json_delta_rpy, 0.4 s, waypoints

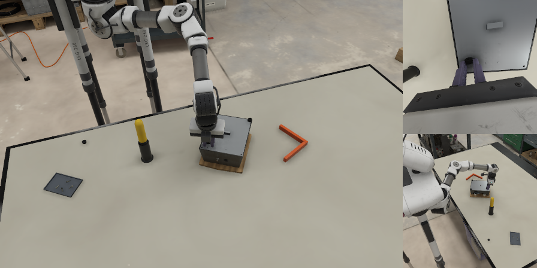R 776 249 104, -19 9 -98, 43 90 0, 16. Base. Camera 1526 21 954, -67 18 -72, 30 95 -4

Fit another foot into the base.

{"arm": {"position": {"x": 0.7, "y": -1.5, "z": 6.0}, "rotation": {"roll": -0.7, "pitch": -1.6, "yaw": 0.0}, "grip": 0.12}, "base": {"forward": 0.0, "left": -0.2, "turn_left": 0.0}}
